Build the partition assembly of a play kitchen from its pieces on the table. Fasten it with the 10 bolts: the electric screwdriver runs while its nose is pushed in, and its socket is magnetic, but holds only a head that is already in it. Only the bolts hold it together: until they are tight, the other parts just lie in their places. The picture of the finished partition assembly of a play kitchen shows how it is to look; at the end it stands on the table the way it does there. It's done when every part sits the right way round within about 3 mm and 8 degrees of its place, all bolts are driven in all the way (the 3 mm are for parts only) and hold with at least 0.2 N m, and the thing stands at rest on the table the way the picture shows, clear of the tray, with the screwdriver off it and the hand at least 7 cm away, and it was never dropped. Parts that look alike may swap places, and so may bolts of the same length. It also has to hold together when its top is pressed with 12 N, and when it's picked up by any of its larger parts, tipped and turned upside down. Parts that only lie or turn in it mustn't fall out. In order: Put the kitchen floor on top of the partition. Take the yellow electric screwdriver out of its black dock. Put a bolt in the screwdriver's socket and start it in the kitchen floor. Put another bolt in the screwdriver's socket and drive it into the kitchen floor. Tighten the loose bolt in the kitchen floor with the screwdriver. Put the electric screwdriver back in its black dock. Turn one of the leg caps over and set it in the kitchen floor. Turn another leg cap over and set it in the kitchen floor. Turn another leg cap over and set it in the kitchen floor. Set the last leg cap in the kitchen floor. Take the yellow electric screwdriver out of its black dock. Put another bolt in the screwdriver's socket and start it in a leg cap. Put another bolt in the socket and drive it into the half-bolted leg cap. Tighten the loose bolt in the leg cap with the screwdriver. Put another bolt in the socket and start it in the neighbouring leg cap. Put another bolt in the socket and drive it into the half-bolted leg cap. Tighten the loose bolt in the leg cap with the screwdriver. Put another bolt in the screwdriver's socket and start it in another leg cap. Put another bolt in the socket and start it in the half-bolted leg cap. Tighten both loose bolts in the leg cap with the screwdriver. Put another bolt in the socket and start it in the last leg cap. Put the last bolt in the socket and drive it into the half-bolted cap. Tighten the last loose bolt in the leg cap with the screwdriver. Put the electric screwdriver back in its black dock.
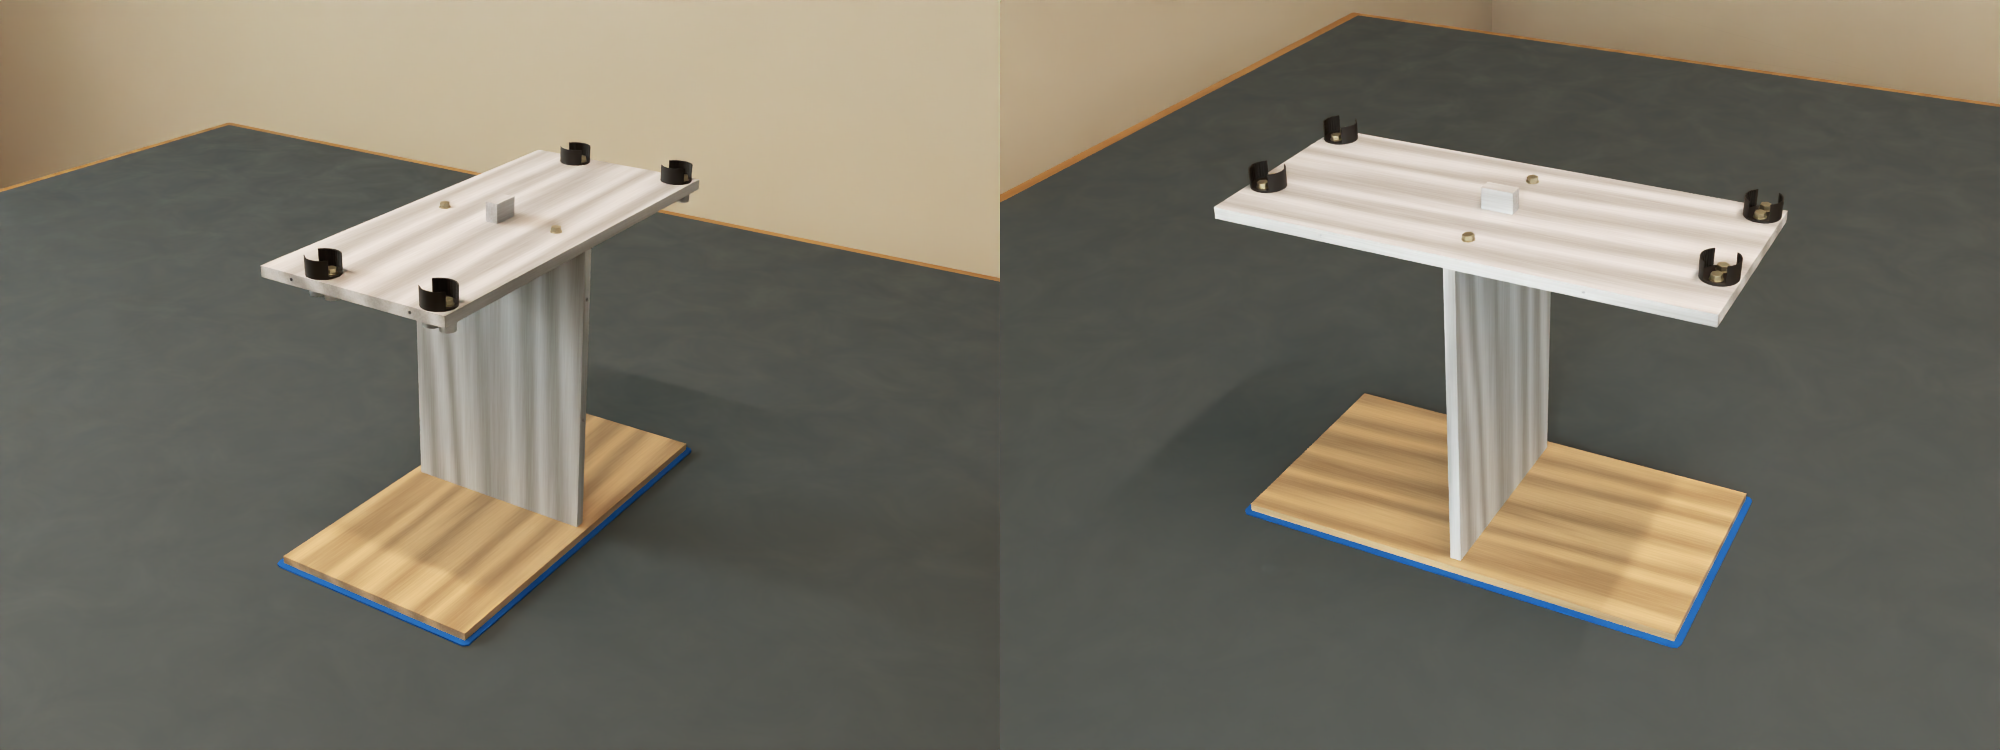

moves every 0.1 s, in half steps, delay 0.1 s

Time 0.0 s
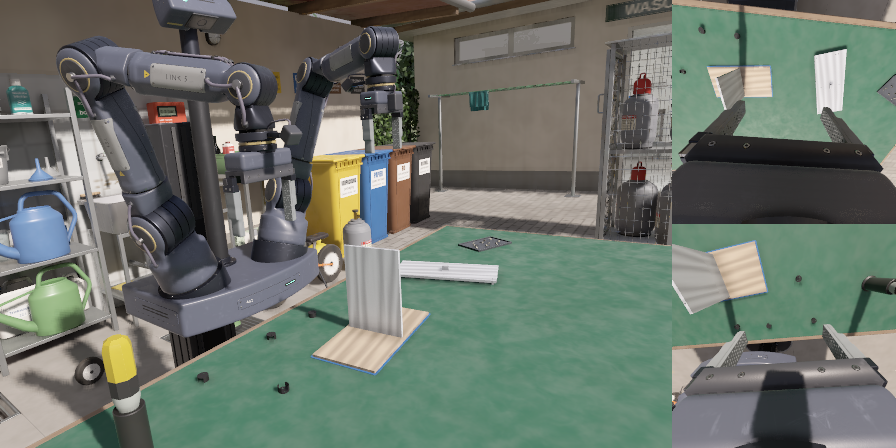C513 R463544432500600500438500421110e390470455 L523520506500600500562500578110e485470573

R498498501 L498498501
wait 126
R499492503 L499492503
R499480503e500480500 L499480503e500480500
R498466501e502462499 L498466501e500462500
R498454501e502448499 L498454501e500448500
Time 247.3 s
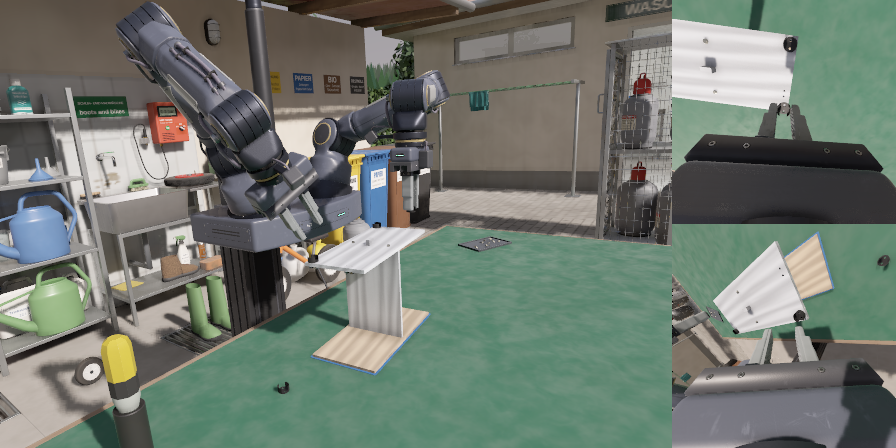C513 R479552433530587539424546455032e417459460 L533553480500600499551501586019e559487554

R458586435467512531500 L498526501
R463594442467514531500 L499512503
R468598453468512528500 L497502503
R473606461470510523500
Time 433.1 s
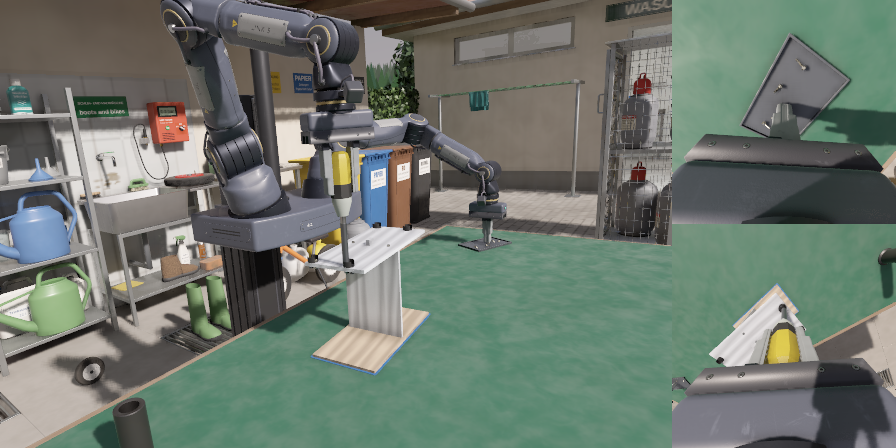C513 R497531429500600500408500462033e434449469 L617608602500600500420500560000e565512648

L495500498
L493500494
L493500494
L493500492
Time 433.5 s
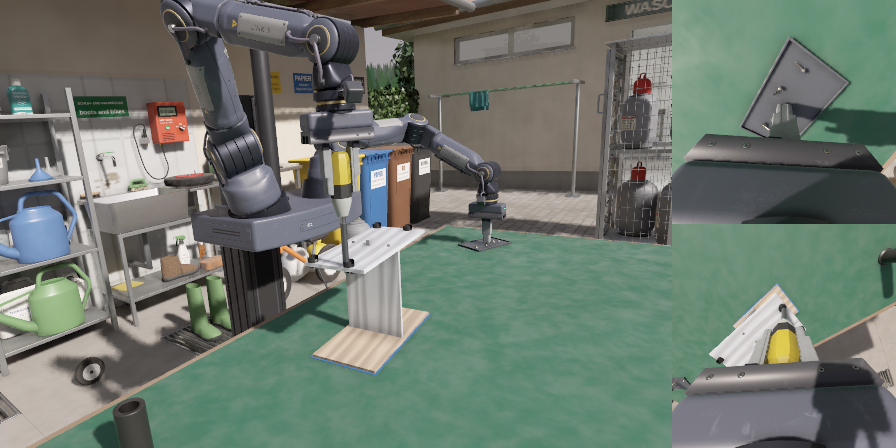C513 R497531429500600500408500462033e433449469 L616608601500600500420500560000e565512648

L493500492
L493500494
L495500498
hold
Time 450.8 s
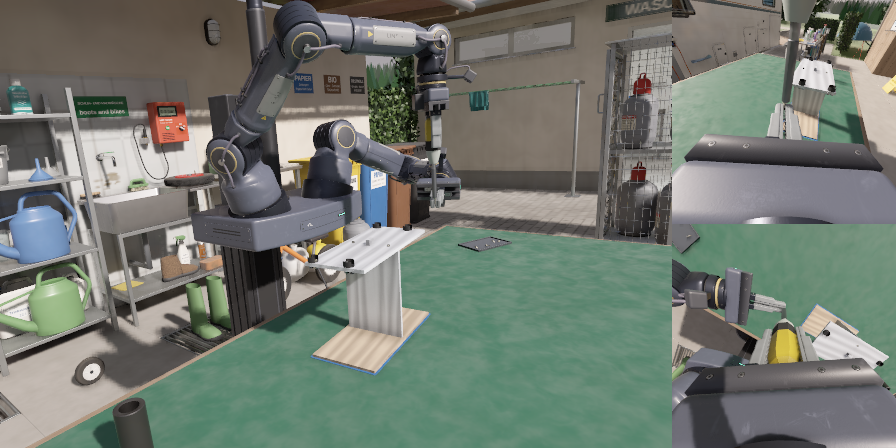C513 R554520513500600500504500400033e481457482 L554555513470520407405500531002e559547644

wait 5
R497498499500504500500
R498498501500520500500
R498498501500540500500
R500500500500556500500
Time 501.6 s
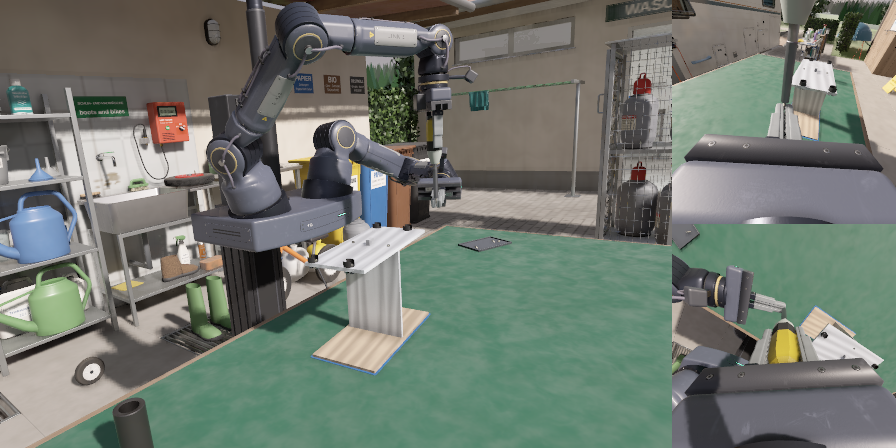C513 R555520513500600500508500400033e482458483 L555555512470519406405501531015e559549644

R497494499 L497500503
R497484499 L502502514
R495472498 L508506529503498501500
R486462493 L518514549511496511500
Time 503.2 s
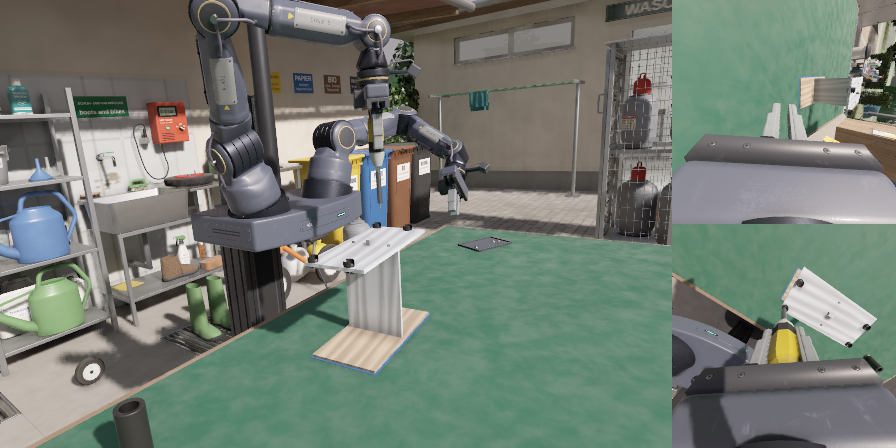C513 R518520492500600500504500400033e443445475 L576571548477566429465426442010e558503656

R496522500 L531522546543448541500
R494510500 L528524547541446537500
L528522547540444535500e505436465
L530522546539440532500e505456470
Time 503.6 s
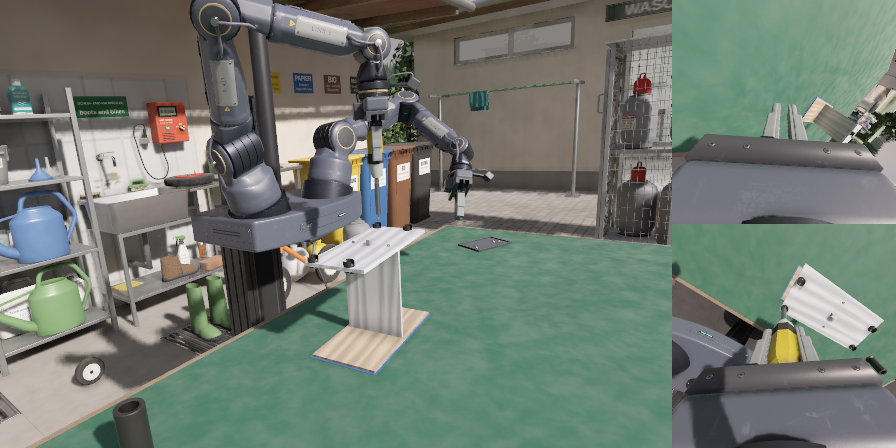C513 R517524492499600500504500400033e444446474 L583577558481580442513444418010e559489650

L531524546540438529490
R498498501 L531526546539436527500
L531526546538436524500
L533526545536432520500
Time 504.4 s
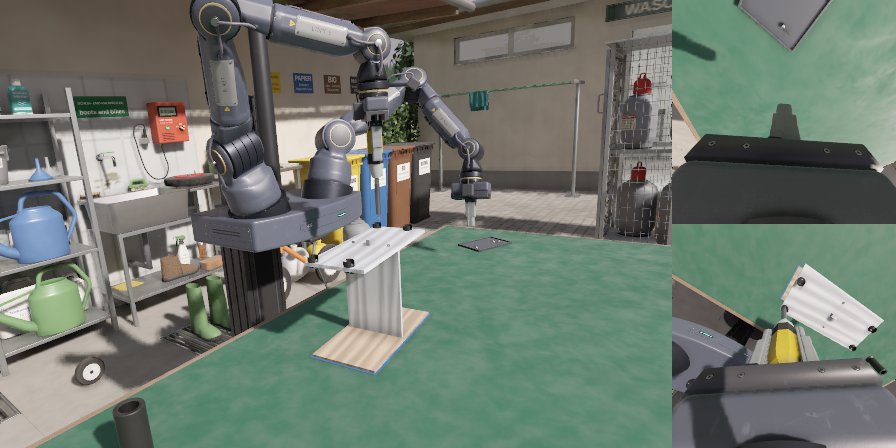C513 R518524492499600500504500400033e444446474 L596588577493597477592497460000e563474630

L529530544532428504500e518494443
L531536546528432499500
L531542546524436497500
L524546533518456497500
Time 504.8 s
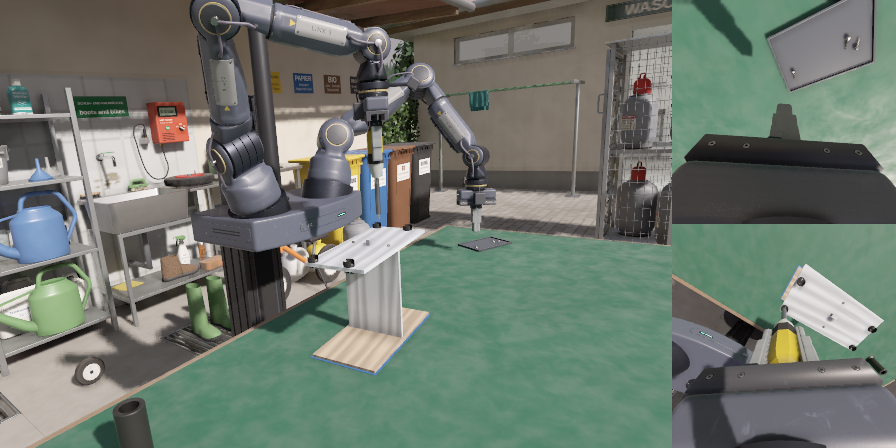C513 R518524492499600500504500400033e444445474 L603596587499600495600502509000e567475618

L515544522510476498500
L505536511504490498500
L500524504
hold
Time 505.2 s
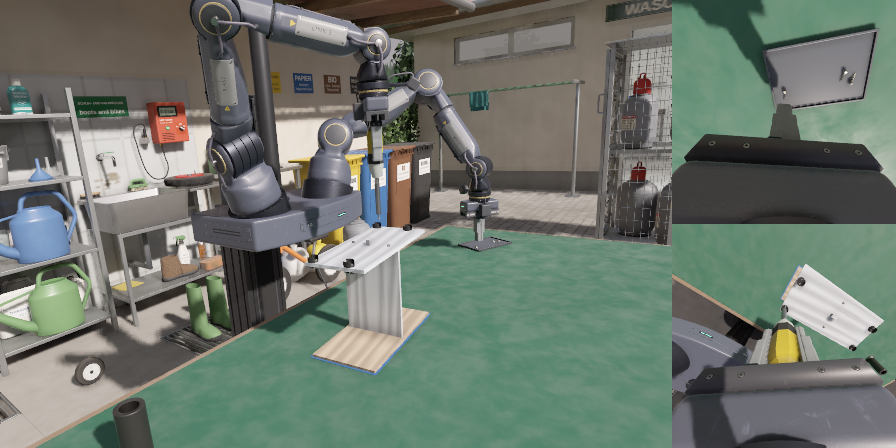C513 R518524492499600500504500400033e444445474 L605604590500600499598500520000e571480615

L496502500
hold
hold
hold
hold
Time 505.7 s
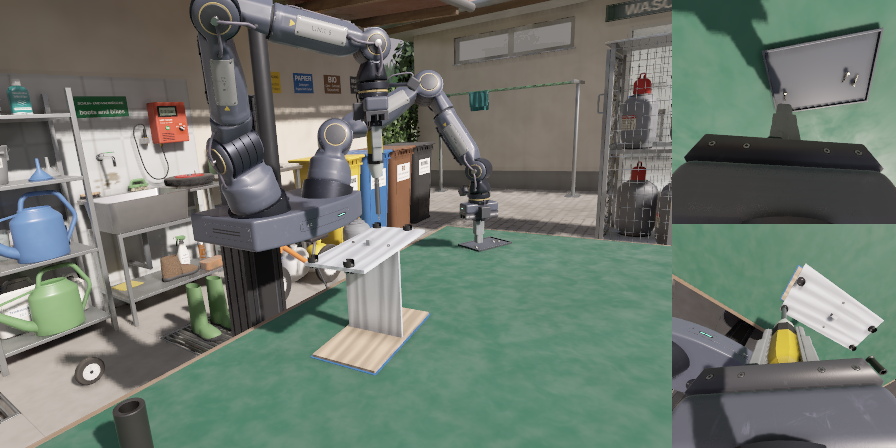C513 R518524492499600500504500400033e444445474 L605604589500600499598500520000e571480615

hold
hold
hold
hold
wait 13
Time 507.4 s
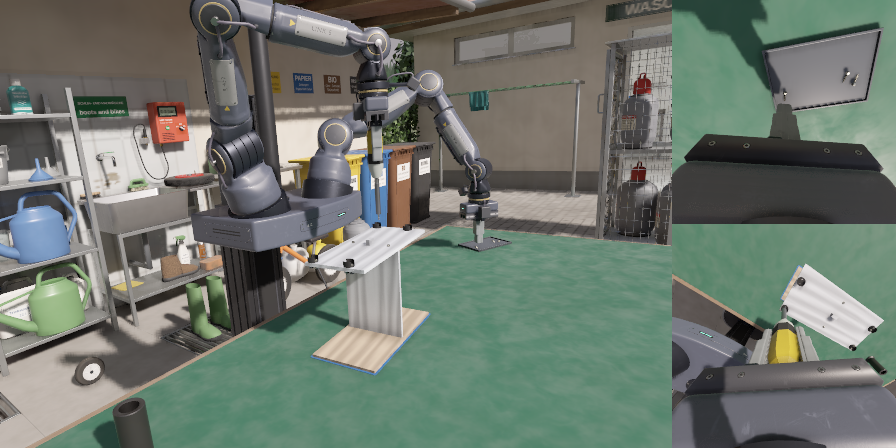C513 R518524492499600500504500400033e444445474 L605604589500600499598500520000e571480615

R496500500
R492508497
R490512496
R490512497
R494510500
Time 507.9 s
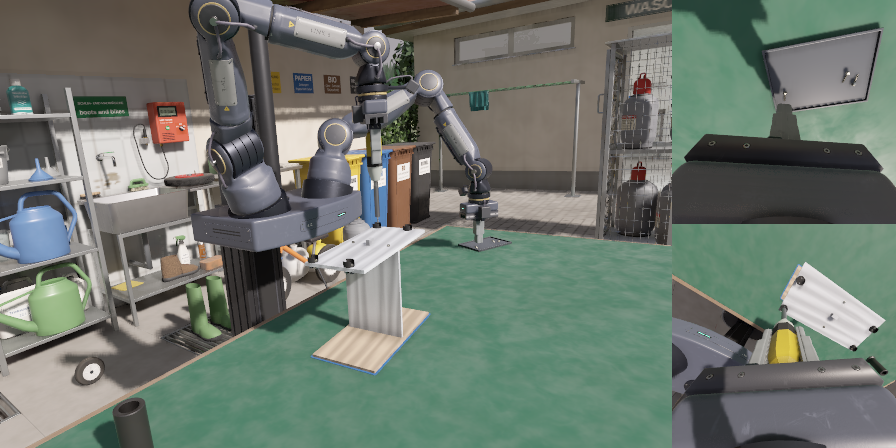C513 R516526491499600500504500400033e443445474 L605604589500600499598500520000e571480615

R496508500
hold
R498500501
hold
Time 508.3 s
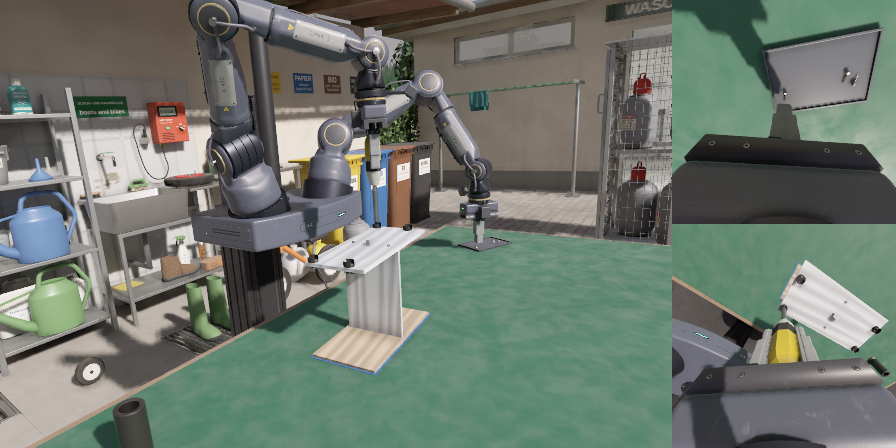C513 R516528491499600500504500400033e443446473 L605604589500600499598500520000e571480615

hold
hold
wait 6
R500496500
R501494497
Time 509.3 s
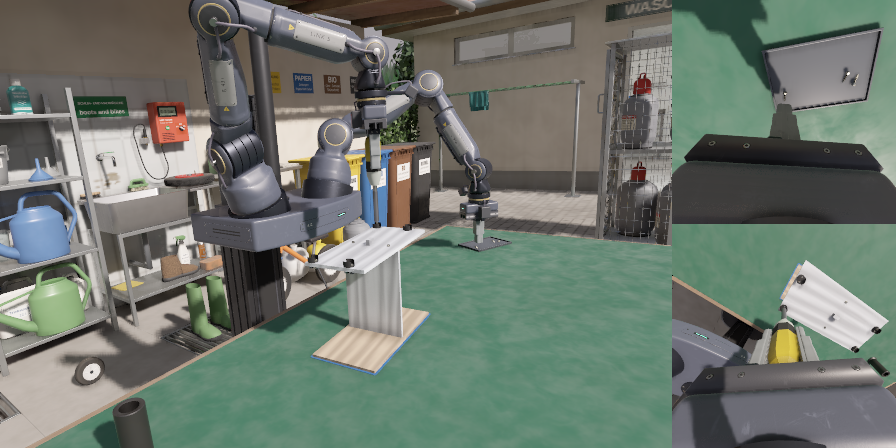C513 R516528491499600500504500400033e444446473 L605604589500600499598500520000e571480615

R501496497
R501498497
R501500497
R499502498
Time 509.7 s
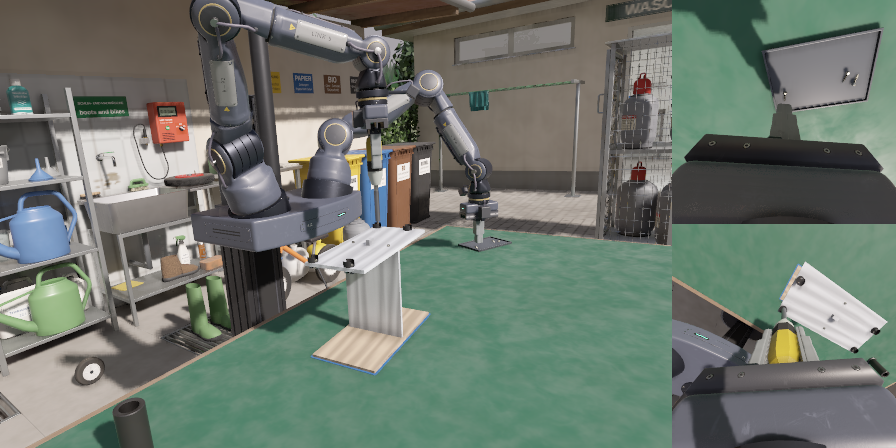C513 R517528491499600500504500400033e444446473 L605604589500600499598500520000e571480615

hold
R496502500
hold
hold
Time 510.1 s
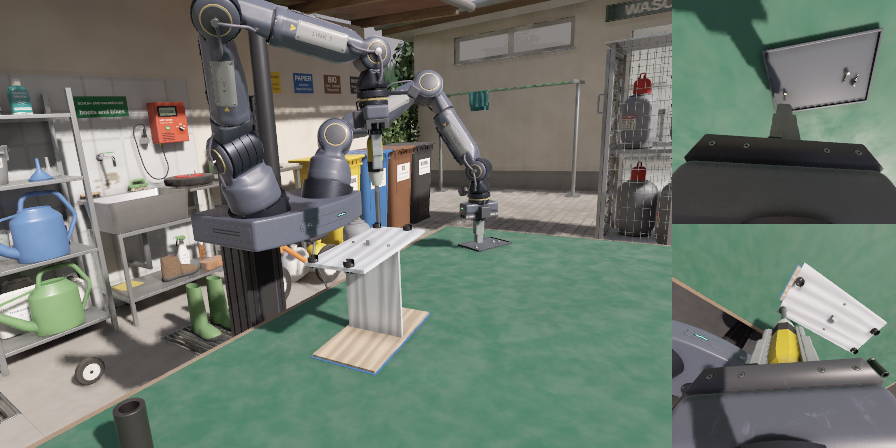C513 R517528491500600500504500400033e444446473 L605604590500600499598500520000e571480615

R498502501
hold
hold
hold
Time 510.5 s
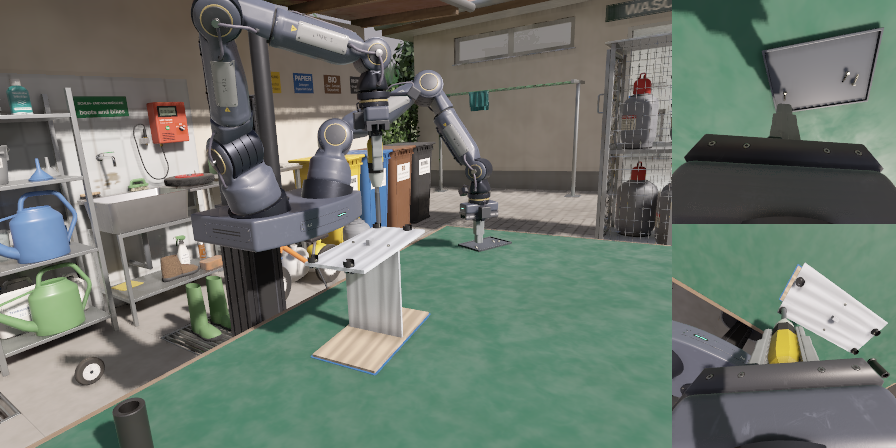C513 R517529491499600500504500400033e445446473 L605604589500600499598500520000e571480615

hold
hold
R496498500
R496500500
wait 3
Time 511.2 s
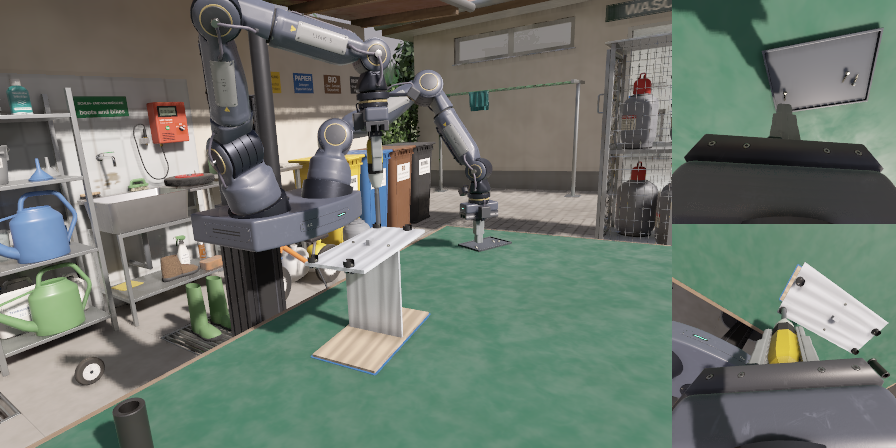C513 R517529491499600500504500400033e445446473 L605604589500600499598500520000e571480615

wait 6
R498498501
R498500501
R497502499
hold
R496500500
R496500502
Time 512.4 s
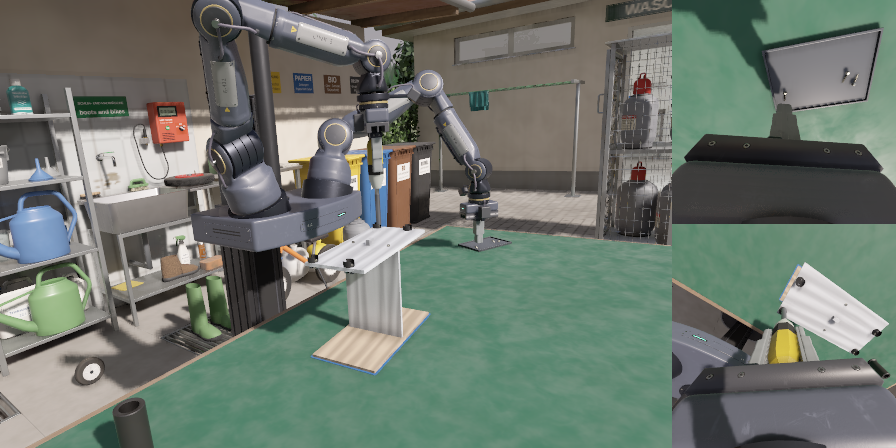C513 R517530491499600500504500400033e445447473 L605604589500600499598500520000e571480615

hold
hold
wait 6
R496498502
hold
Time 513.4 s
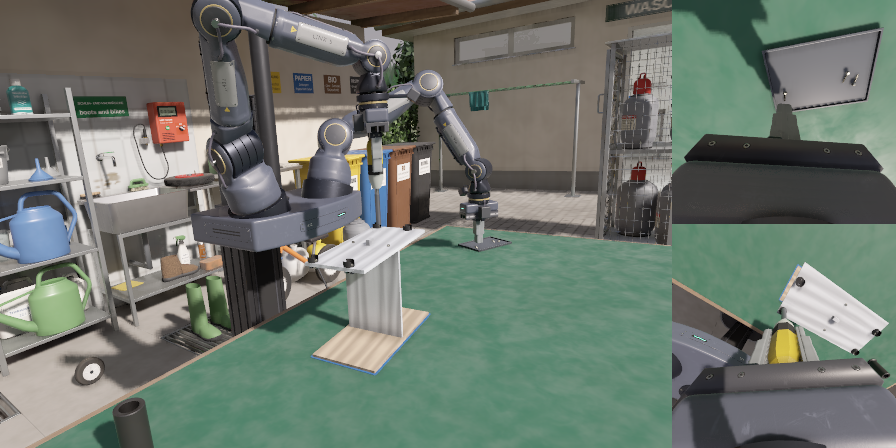C513 R517530491500600500504500400033e445446473 L605604589500600499598500520000e571480615

R496498500
R497498497
R498498496
R500496496
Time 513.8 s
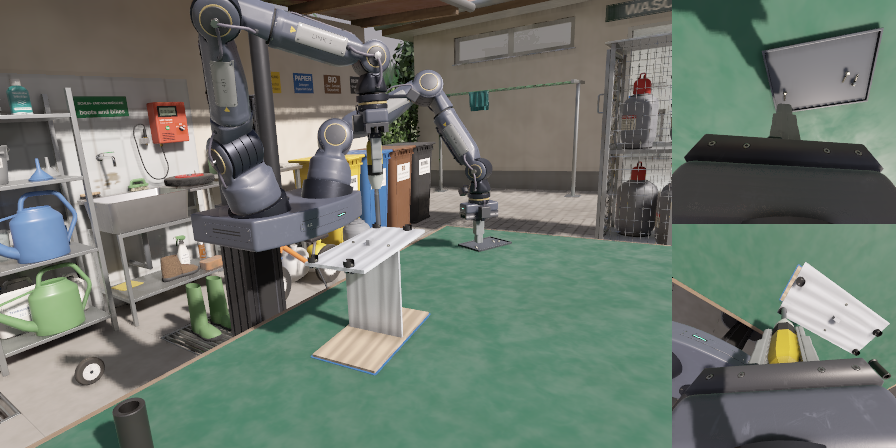C513 R517530491500600501504501400033e445447473 L605604590500600499598500520000e571480615

R500498500
R497498503
R494498502
R494498500
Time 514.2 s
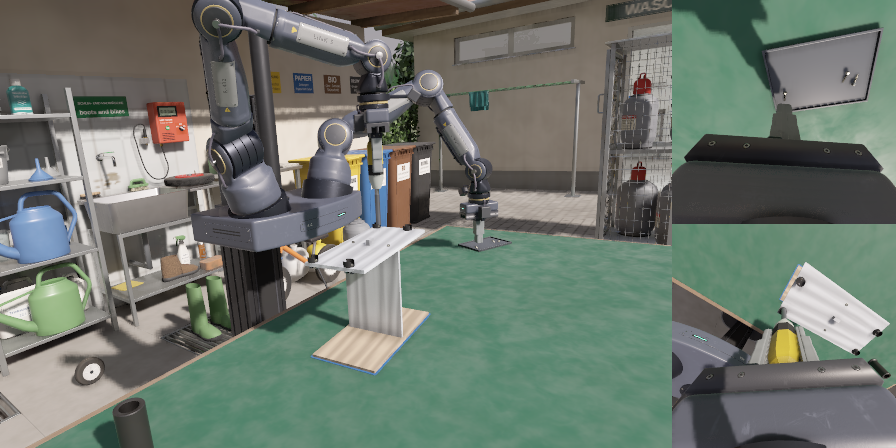C513 R517530491500600500504500400033e445446473 L605604589500600499598500520000e571480615

R495498498
R496498495
R497498497
R498498501
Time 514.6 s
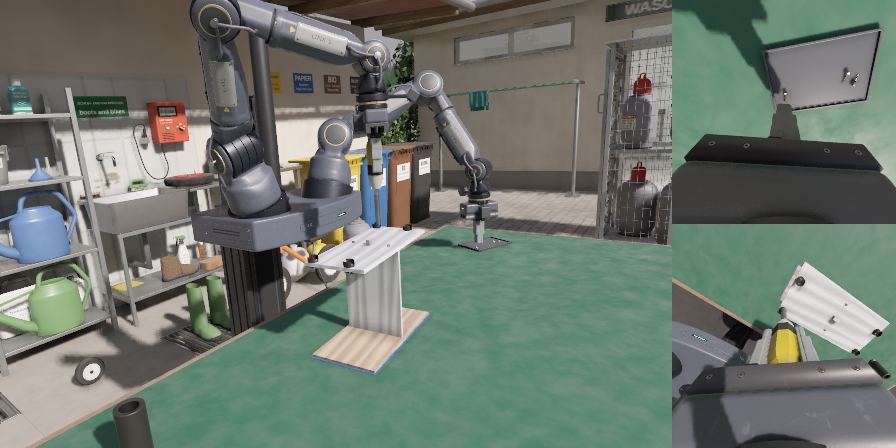C513 R517530490500600501504501400033e444446473 L605604589500600499598500520000e571480615

hold
hold
hold
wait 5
R496500500
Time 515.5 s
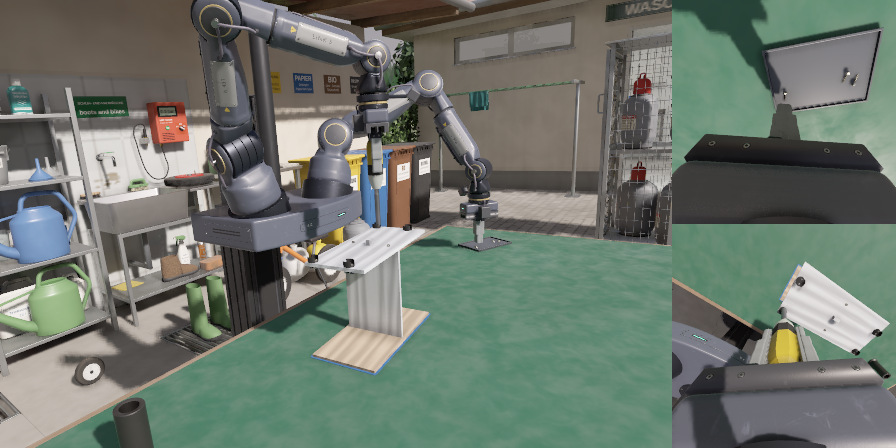C513 R517530491500600500504501400033e445446473 L605604589500600499598500520000e571480615

R496502502
R496506502
R498508501
R497508499
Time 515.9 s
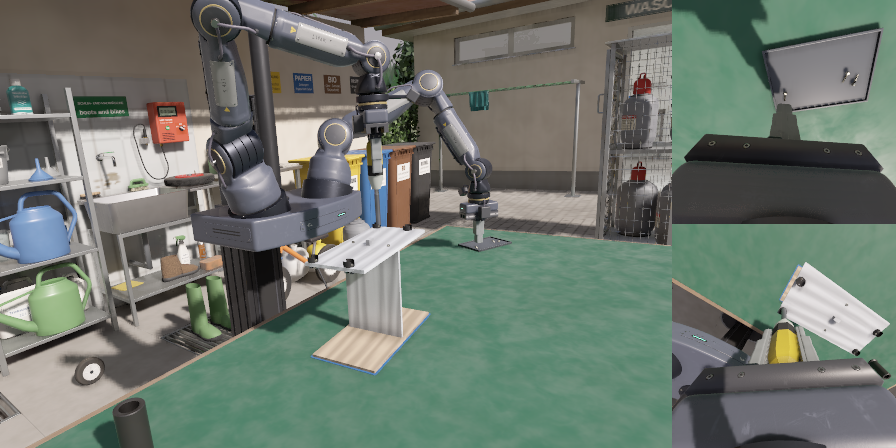C513 R517530491500600500504500400033e445446473 L605604590500600499598500520000e571480615

R497506499
hold
hold
R496506500
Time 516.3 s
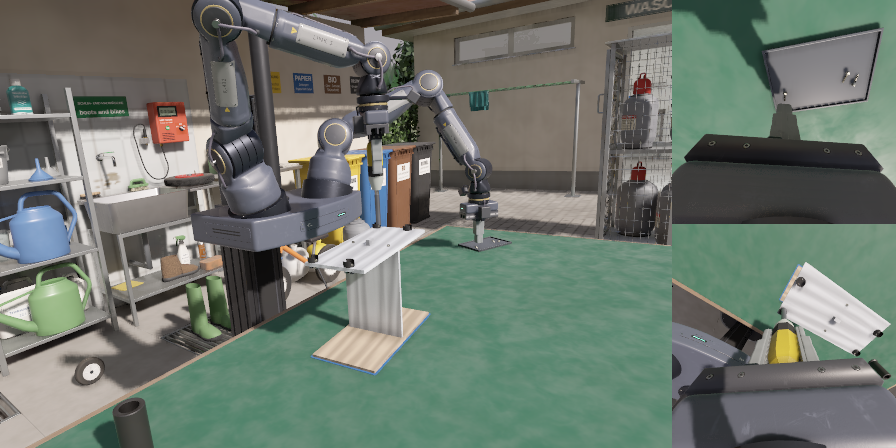C513 R517531491500600500504500400033e445447473 L605604589500600499598500520000e571480615

hold
hold
R497506499
hold
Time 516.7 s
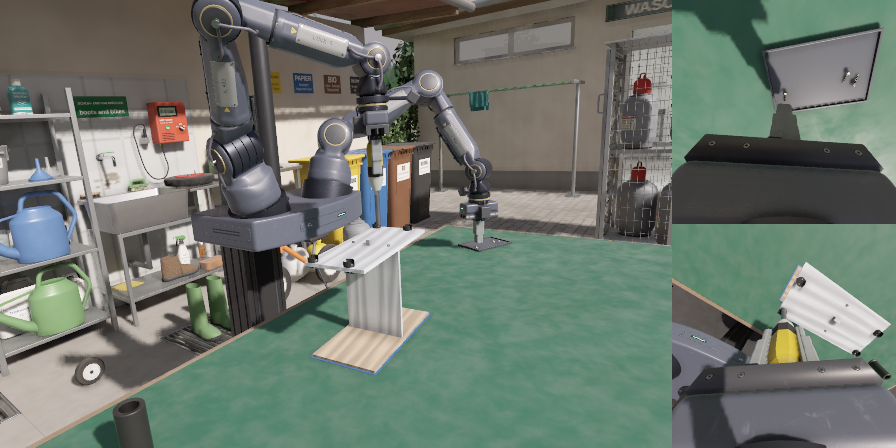C513 R517531491500600500504500400033e445447473 L605604590500600499598500520000e571480615

hold
R496502500
R496500500
R496498502
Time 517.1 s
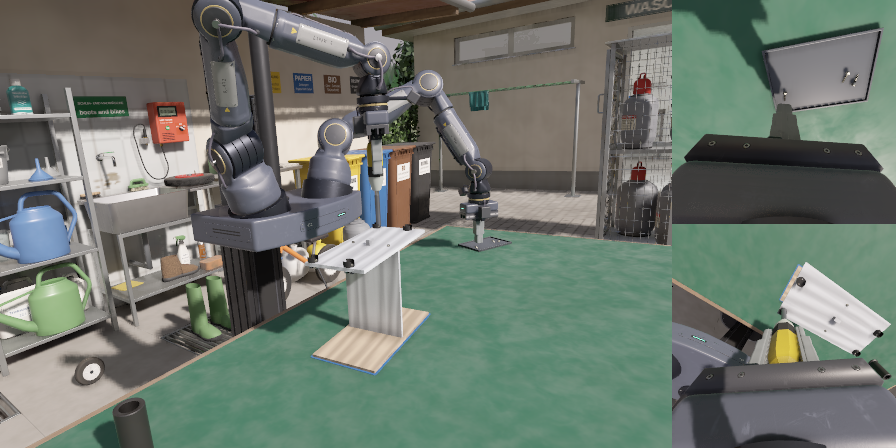C513 R517531491500600500504500400033e445447473 L605604589500600499598500520000e571480615

R498498501
hold
hold
hold
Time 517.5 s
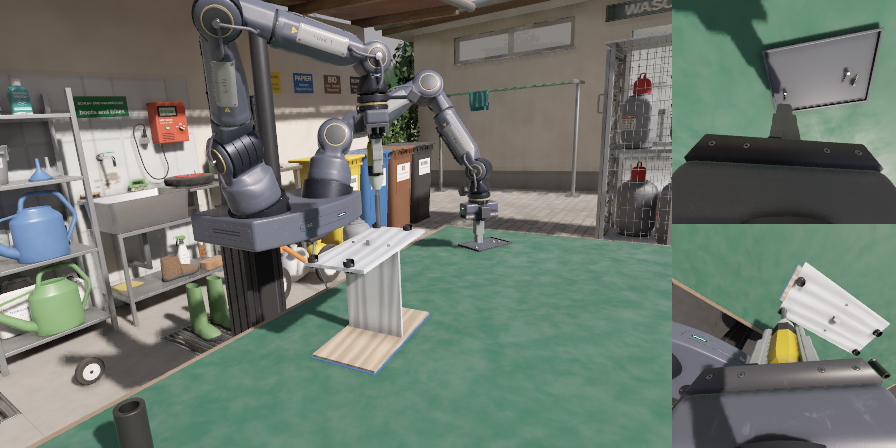C513 R517530491499600500504500400033e445447473 L605604589500600499598500520000e571480615

hold
hold
hold
hold
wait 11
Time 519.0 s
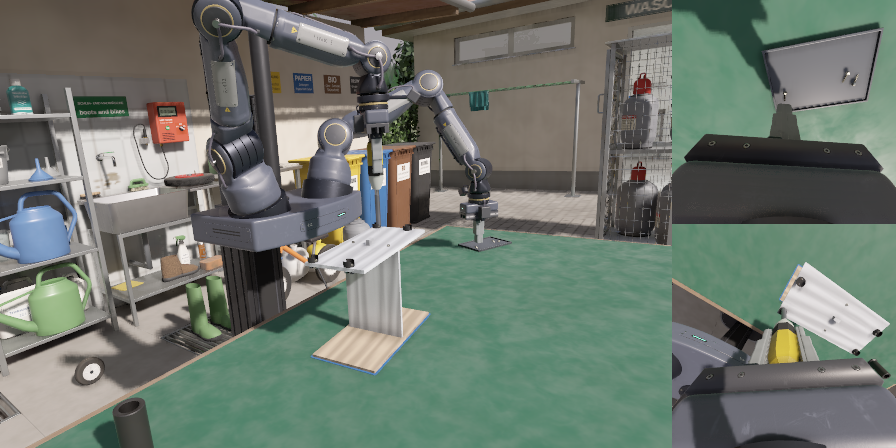C513 R517530491499600500504500400033e445447473 L605604589500600499598500520000e571480615

hold
hold
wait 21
L499500503
L499504507
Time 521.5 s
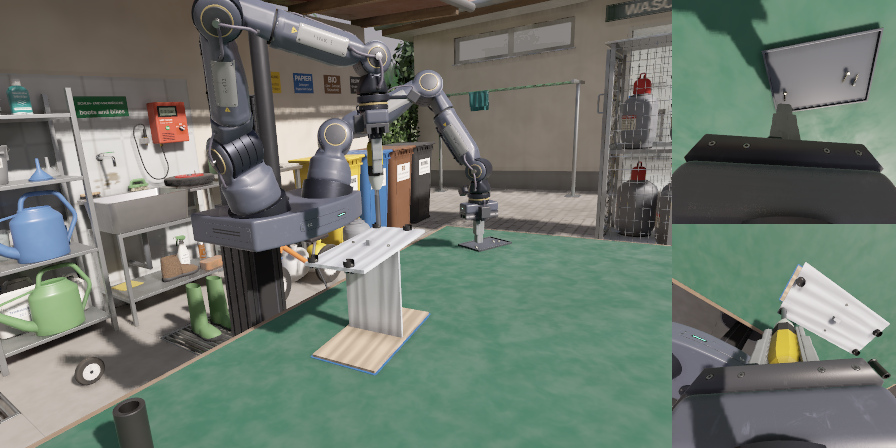C513 R517530491499600500504500400033e445447473 L605604590500600499598500520000e571480615

L497510514500498500500
L496512517
L495512515
L497510508
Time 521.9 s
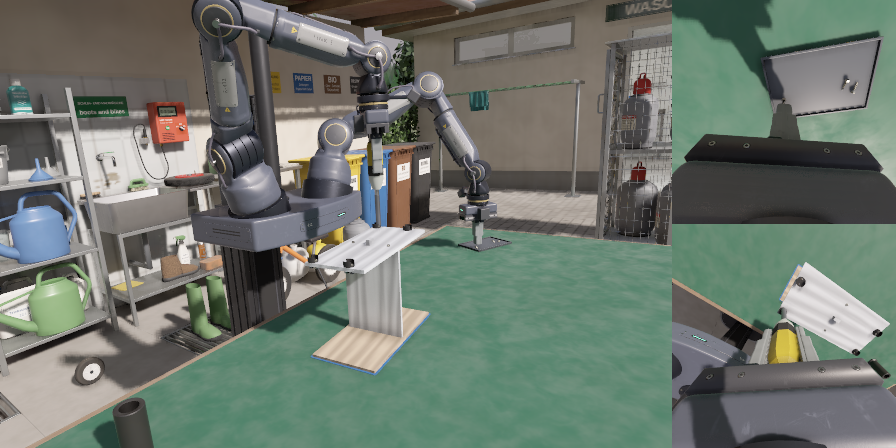C513 R517530491499600500504500400033e445447473 L605607592500600499598500521000e571482616

L497510503
L498506501
L498504501
L499504503
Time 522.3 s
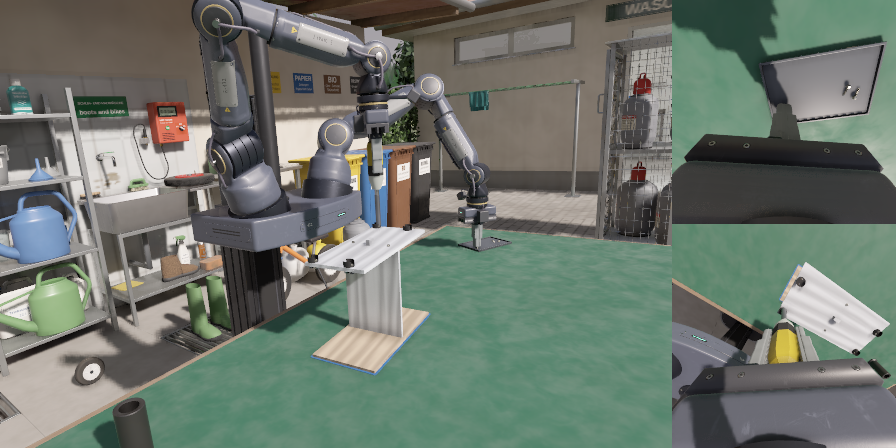C513 R517530491499600500504500400033e445447473 L605608593500600499598500521000e572483616

L500504504
L501504508
L502504510
L504504509
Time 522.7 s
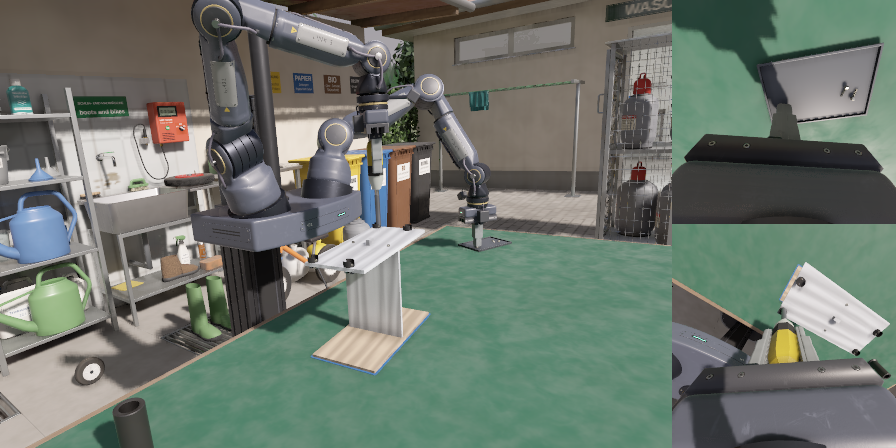C513 R517530491500600500504500400033e445447473 L605608594500600499598500521000e572483617

L504502509
L502502510
L501502508
hold
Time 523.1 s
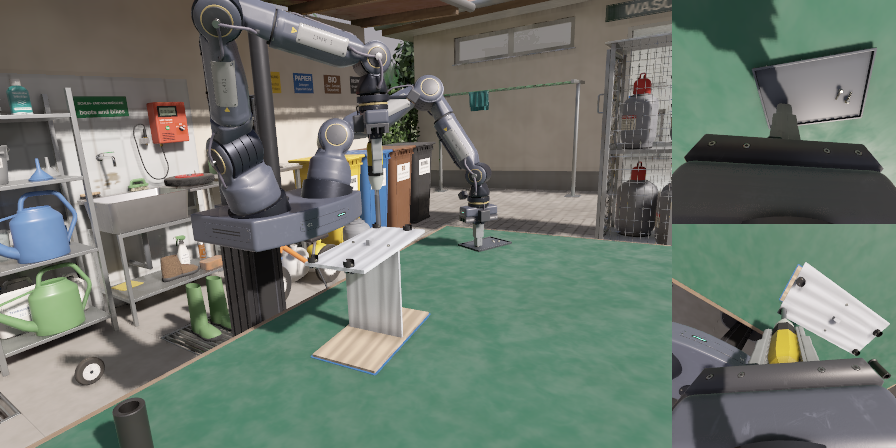C513 R517530491499600500504500400033e445447473 L607608595500600499598500521000e572484618

hold
L496500502
L496498502
L496496502
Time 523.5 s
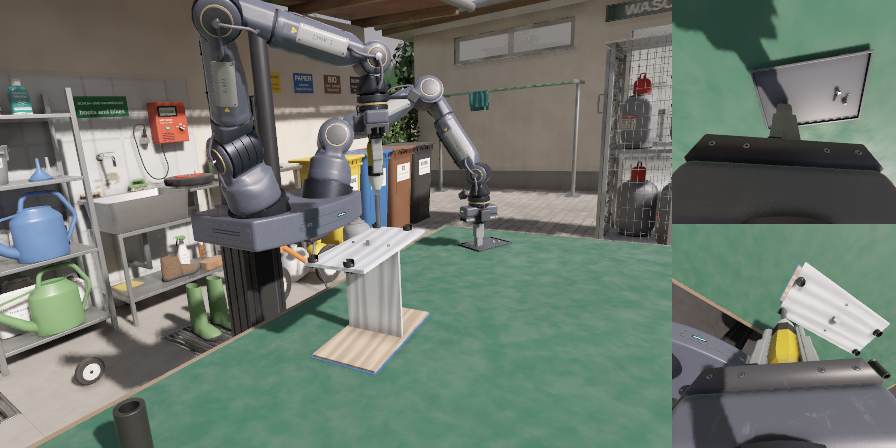C513 R517530491499600500504500400033e445447473 L607608596500600499598500521000e571484619

L498494501
L498494501
hold
hold
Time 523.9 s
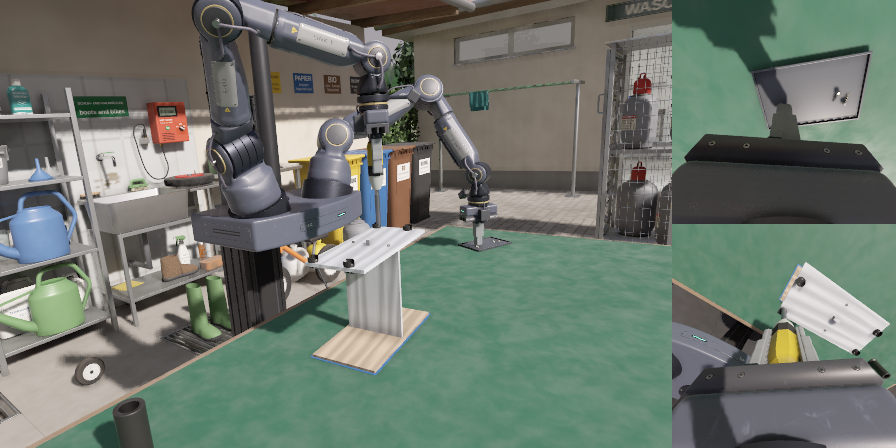C513 R517530491499600500504500400033e445447473 L607608596500600499598500521000e571483619

hold
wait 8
L497496499500498500514
L498490496499498498510
L497482493
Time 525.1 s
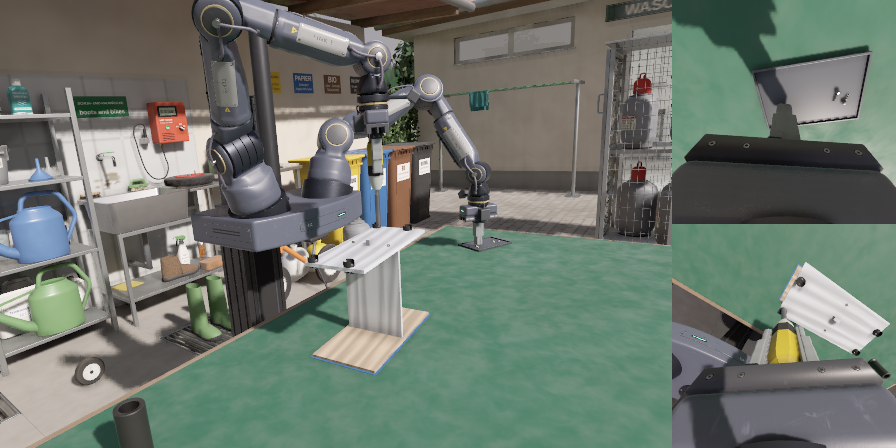C513 R517530491499600500504500400033e445447473 L607607596500600499598500522000e571483618

L495480487497502499500
L493482483496502500500
L495492487496500500500
L498500490
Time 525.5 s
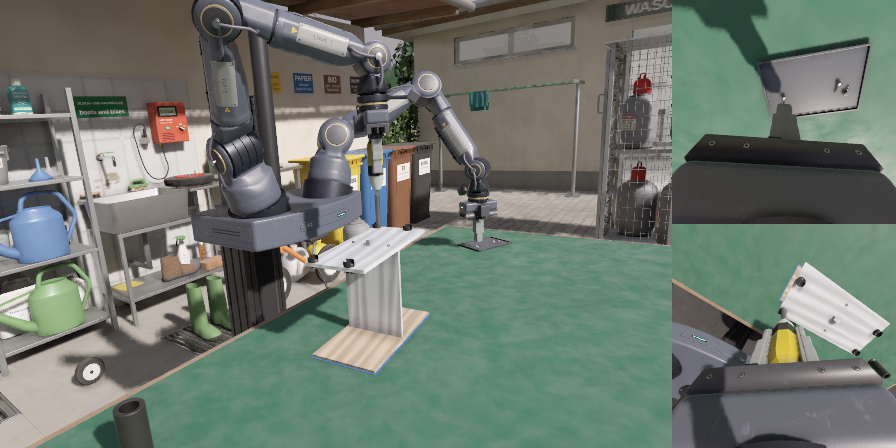C513 R517530491499600500504500400033e445447473 L606604593501600497598500521000e570480619

L498502494
hold
hold
hold
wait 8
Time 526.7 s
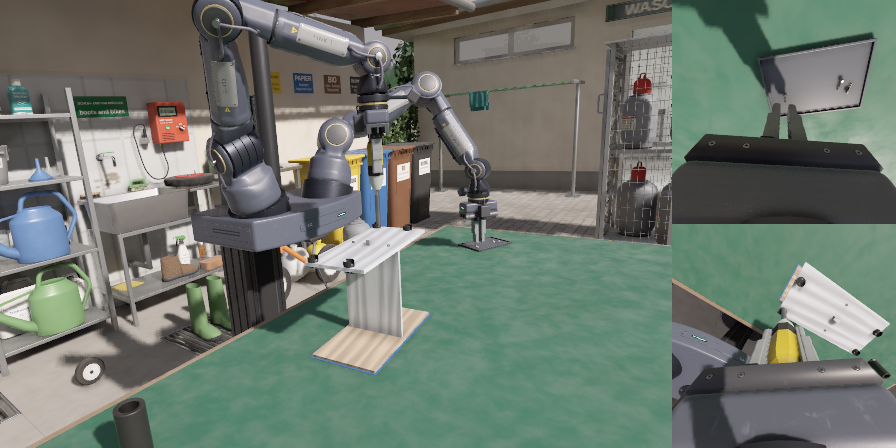C513 R517530491499600500504500400033e445447473 L606605592501600497598500521010e570481618

hold
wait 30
L498500501499498498500
L498504501499490498500
L499508503500482500500
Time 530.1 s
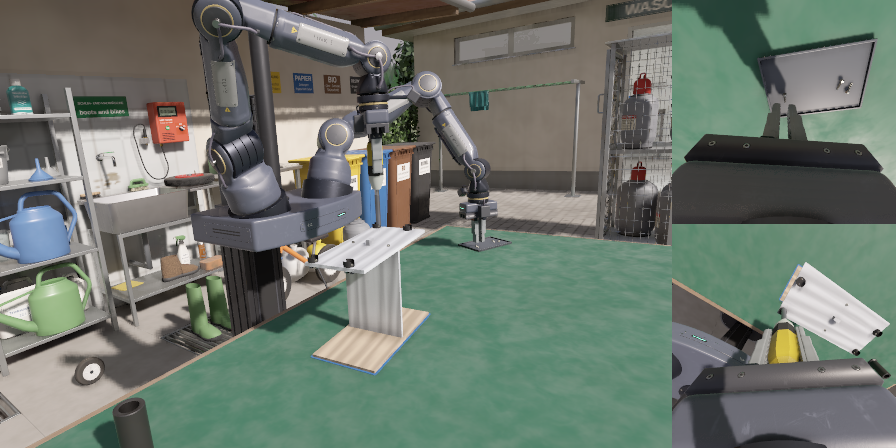C513 R517530491499600500504500400033e445447473 L606605592501600496597500524010e570481618

L501510502500478500500
L502512504500478500500
L499514503
L498516501500496500500
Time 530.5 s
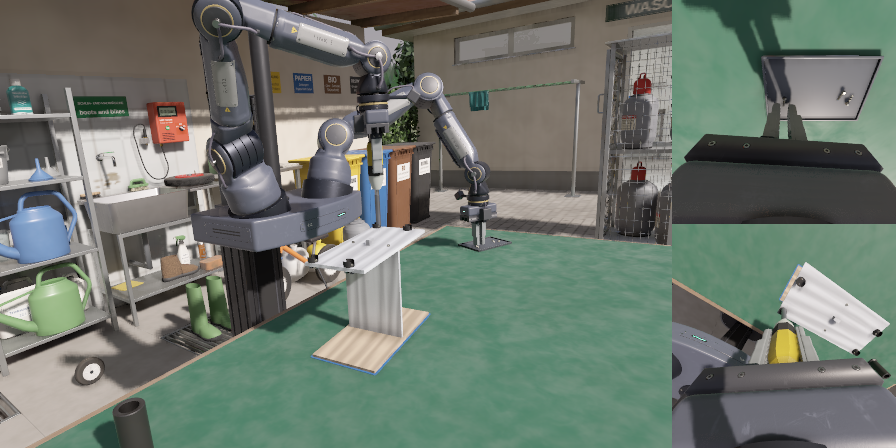C513 R517530491499600500504500400033e445447473 L606608593501600496593500537010e571483617

L497512499
L498508501
L498502501
hold
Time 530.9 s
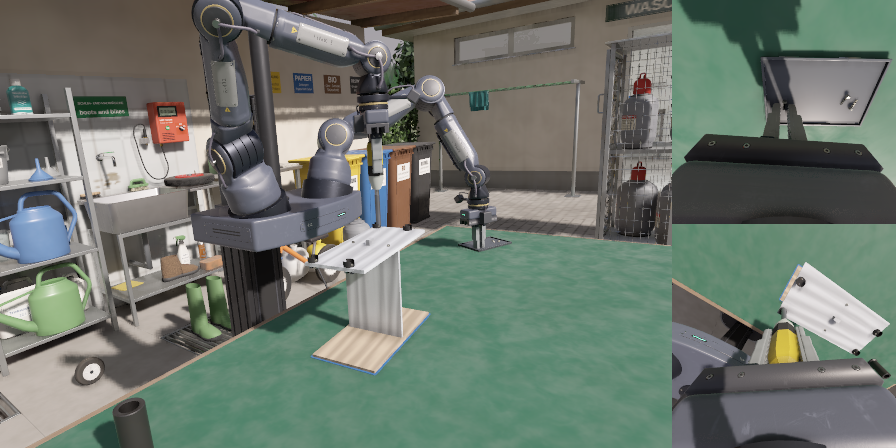C513 R517530491499600500504500400033e445447473 L606610593501600496593500537010e572484616

L498500501500500500490
hold
hold
hold
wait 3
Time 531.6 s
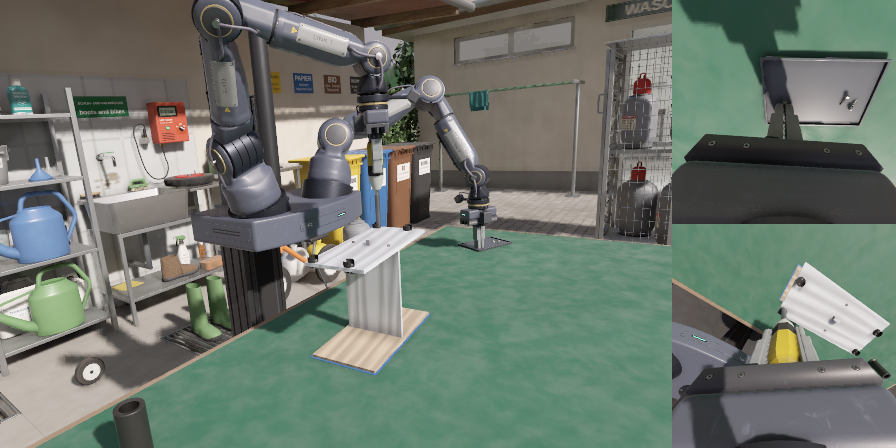C513 R517530491499600500504500400033e445447473 L607610593502600497593500537002e572484617

hold
hold
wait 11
R496498500 L497496499
R496490500 L497484499
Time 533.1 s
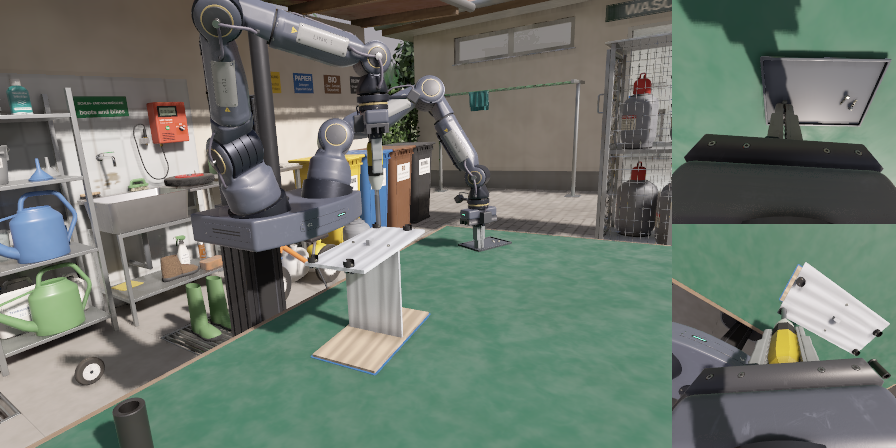C513 R517530491500600500504500400033e445446473 L606610593501600497593500537002e572484616

R496480502 L494466496500504500500
R499466503 L486450486496514500500
R504460505 L476446473490528502500
R517456510 L468452459483548500500
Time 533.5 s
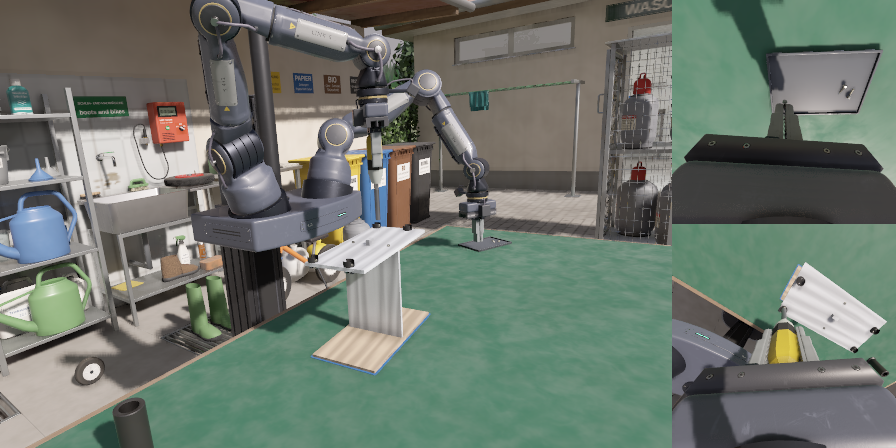C513 R517525491499600500504500400033e444445474 L604601590501600493596501528002e569478619

R534456519 L462458449478564500500
R550458527 L464468450475570497500
R560462530 L467472451472572494500
R563468533 L467476455471570492500
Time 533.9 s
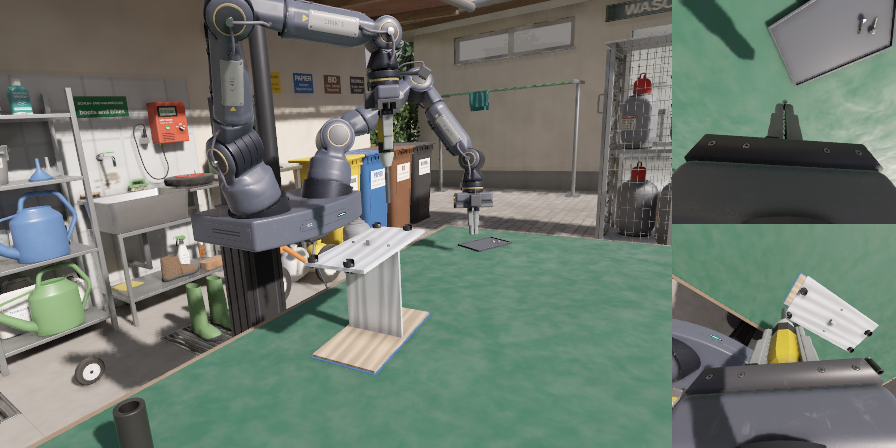C513 R527516496499600500504500400033e453447475 L597594580495597477598500479002e565478630

R564474535e569522506 L467474455469568489500
R564478536 L466474453468568485500
R564484535 L469476454468568480500
R563490533 L466476453468566479500
